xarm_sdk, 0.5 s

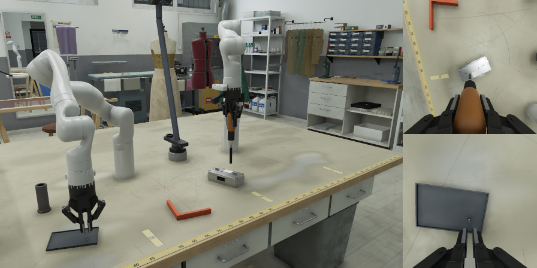R 494 -638 59, 3 -1 -100, 24 97 0, 9. L 412 21 286, 1 1 -100, -99 14 -1, 36. Camera 1424 -866 599, -78 56 -27, 58 81 0
right.set_servo_cartesian([494.0, -637.9, 58.5, 179.9, 2.0, 166.2])
right.set_gripper_position(88)
left.set_servo_cartesian([411.9, 20.9, 286.4, -179.6, 0.4, -98.0])
left.set_gripper_position(357)

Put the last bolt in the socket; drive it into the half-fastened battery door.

right.set_servo_cartesian([494.2, -640.1, 41.5, 179.9, 2.0, 166.0])
right.set_gripper_position(94)
left.set_servo_cartesian([411.9, 20.9, 287.4, -179.6, 0.4, -98.0])
left.set_gripper_position(196)
